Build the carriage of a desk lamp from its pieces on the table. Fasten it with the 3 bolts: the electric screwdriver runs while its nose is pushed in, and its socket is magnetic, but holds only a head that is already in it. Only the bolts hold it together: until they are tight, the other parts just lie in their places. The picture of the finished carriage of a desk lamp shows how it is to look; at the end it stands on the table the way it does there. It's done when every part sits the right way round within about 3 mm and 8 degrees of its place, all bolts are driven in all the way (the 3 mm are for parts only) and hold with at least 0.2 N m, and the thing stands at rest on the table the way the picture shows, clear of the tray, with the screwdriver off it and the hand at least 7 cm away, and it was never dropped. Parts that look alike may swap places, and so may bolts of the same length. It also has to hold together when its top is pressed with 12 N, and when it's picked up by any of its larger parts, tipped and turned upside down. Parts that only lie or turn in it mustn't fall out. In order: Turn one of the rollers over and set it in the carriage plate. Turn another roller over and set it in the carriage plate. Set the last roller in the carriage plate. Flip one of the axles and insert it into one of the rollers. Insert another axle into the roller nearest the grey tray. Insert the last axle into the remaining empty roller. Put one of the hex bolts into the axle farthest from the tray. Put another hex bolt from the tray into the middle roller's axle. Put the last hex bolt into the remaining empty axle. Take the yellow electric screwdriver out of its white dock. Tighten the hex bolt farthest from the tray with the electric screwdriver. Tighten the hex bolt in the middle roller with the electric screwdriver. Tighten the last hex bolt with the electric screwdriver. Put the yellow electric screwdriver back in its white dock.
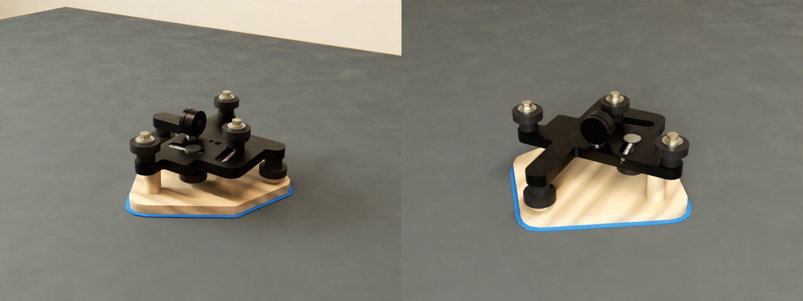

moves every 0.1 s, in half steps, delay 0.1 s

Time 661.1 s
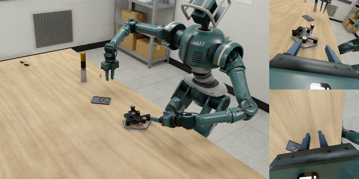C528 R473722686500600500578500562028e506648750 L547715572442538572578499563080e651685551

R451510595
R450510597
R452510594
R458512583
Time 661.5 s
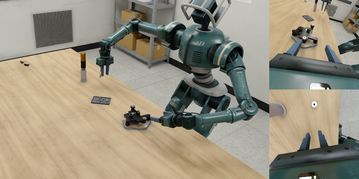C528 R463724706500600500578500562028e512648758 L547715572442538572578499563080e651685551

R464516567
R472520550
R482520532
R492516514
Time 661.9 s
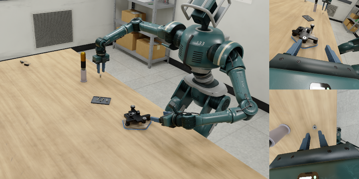C528 R455728721500600500578500562028e514649761 L547715572442538572578499563080e651685551

R498512504
hold
hold
hold
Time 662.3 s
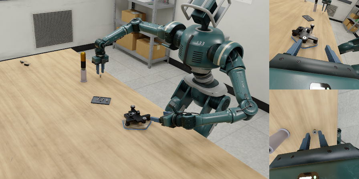C528 R454730723500600500578500562028e514649760 L547715572442538572578499563080e651685551

hold
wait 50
R503504501
R503510501
R501518502
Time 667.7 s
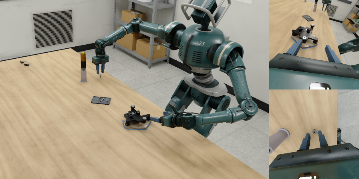C528 R455731723500600500578500562028e514649760 L547715572442538572578499563080e651685551

R501520502
R501518502
R500512500
hold
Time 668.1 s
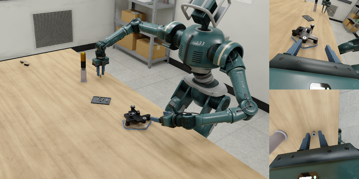C528 R455734723500600500578500562028e514650760 L547715572442538572578499563080e651685551

hold
R500500500500500500481
hold
hold
hold
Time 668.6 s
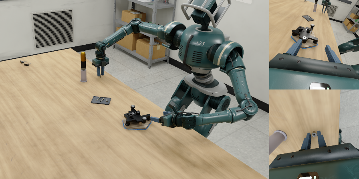C528 R455735723500600500578500562018e513650759 L547715572442538572578499563080e651685551

hold
hold
hold
R500500500500500500504
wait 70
R500494500
R500486500
R502476492
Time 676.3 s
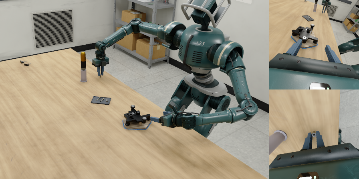C528 R455734723500600500578500562015e513650760 L547715572442538572578499563080e651685551

R509470480
R518470461
R524472445
R530480424e486492485
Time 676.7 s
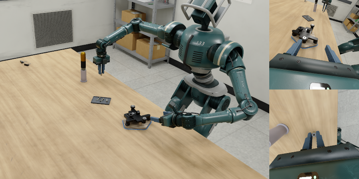C528 R457728718500600500578500562015e514649760 L547715572442538572578499563080e651685551

R536486411
R540490406
R541490404e473498465
R539490405 Le502502496
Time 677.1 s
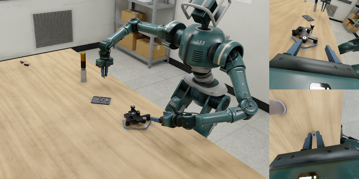C528 R465725699500600500578500562015e510648756 L547715572442538572578499563080e650685551

R541492404e468494452
R541492404 Le501504497
R540486402e466486439
R541492404 Le502510499
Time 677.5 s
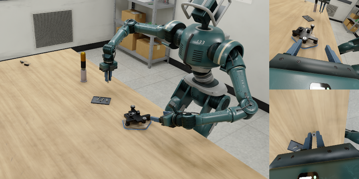C528 R473723679500600500578500562015e503648746 L547715572442538572578500563080e650684551

R537486401e469486428
R540492406 Le503508498
R538486403e475486419
R542494405 Le502508496
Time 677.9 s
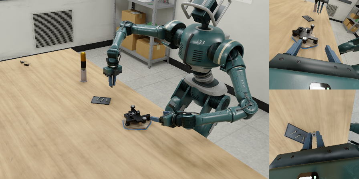C528 R481721658500600500578500562015e497647731 L547715572442538572578500563080e650684551

R540486402498500501500e485488412
R542492405 Le502506499
R540486402e494492407
R542492405
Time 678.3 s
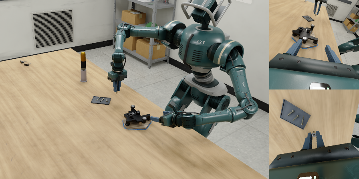C528 R490719638499600500578500562015e493647713 L547715572442538572578500563080e650684551

R541484404
R542490405
R539488405
R539488405
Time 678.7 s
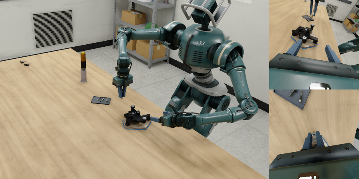C528 R499716615500600500578500562015e495646688 L547715572442538572578499563080e651685551

R538490406
R538490406
R538490410
R534496422
